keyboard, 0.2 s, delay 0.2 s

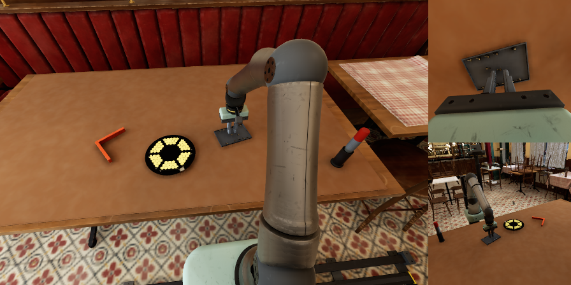R 80 620 588, 0 100 0, -98 0 -19, 16. Base. Camera 652, 0 77 64, 100 0 0

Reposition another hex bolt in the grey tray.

> d1 r4 e15 x5
